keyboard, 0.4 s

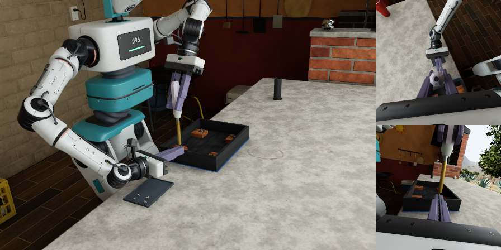R -60 556 1140, 67 8 74, 74 0 -67, 2. L -66 391 1133, -28 90 -33, -75 1 67, 28. Base. Camera 637, -2 38 93, 100 5 0

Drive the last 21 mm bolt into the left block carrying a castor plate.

R> x2 L> d3 f5 w4 x28
